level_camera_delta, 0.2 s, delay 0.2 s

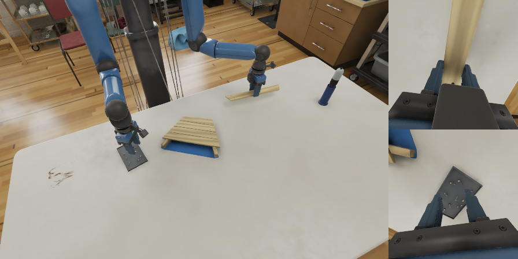R -300 743 543, 0 100 1, -24 1 -97, 44. L 276 771 900, 0 100 0, -26 0 97, 38. Base. Camera 832, -4 76 64, 100 6 0

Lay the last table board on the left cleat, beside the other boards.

R500500500 L440494445500449501462 B500500500
